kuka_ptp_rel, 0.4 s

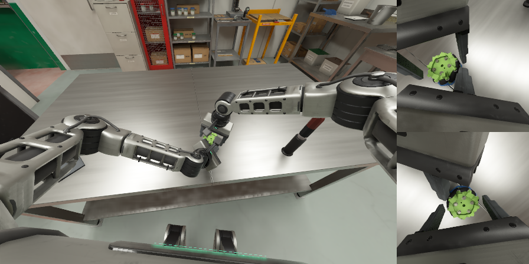R joints 85 15 -113 78 91 -55 -97, 482 -20 40, 5 16 -99, 33 93 17, 88. L joints 62 20 -111 102 -4 -57 -118, 440 -41 20, 69 -40 -60, -70 -59 -41, 0. Torso joints 407. Base. Head 5 50. Camera 116 7 516, 64 6 -77, 9 -100 0

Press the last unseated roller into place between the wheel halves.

R: PTP_REL {A1 0.04, A2 -0.02, A3 -0.03, A4 0.09, A5 -0.06, A6 0.00, A7 0.13}
L: PTP_REL {A1 0.08, A2 0.75, A3 -0.11, A4 2.12, A5 -0.22, A6 -1.39, A7 -0.03}
